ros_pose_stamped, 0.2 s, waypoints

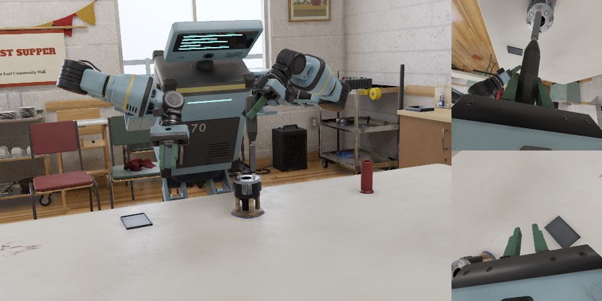R 511 -235 937, 58 -24 -78, -40 -91 -2, 23. L 529 19 1069, 4 -71 -70, 100 5 0, 32. Base. Camera 1865 -479 1247, -93 29 -20, 31 95 -5
right_pose: {position: {x: 0.5114, y: -0.2351, z: 0.9373}, orientation: {x: 0.922, y: -0.198, z: 0.328, w: 0.058}}
right_gripper: {position: 0.0234}
left_pose: {position: {x: 0.5286, y: 0.0192, z: 1.0691}, orientation: {x: 0.635, y: 0.670, z: -0.264, w: 0.281}}
left_gripper: {position: 0.0319}
base: {forward: 0.0000, left: 0.0000, turn_left: 0.000}

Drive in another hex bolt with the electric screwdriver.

right_pose: {position: {x: 0.5113, y: -0.2353, z: 0.9371}, orientation: {x: 0.922, y: -0.199, z: 0.328, w: 0.058}}
left_pose: {position: {x: 0.5376, y: -0.0039, z: 1.0741}, orientation: {x: 0.635, y: 0.670, z: -0.263, w: 0.280}}
left_gripper: {position: 0.0001}
base: {forward: -0.0001, left: 0.0000, turn_left: 0.000}
